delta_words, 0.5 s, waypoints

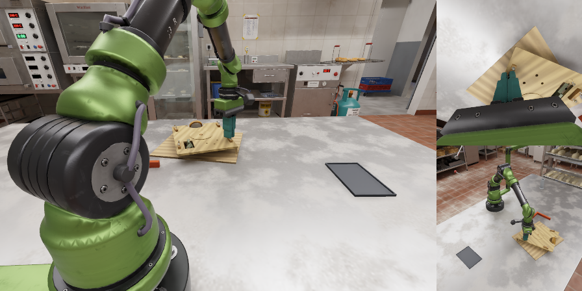R 34 257 640, 0 100 0, -68 0 -74, 5. Camera 314, -1 43 90, 100 1 0

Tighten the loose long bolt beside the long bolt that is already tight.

R down 6 near 1 tipaway 0 close 5
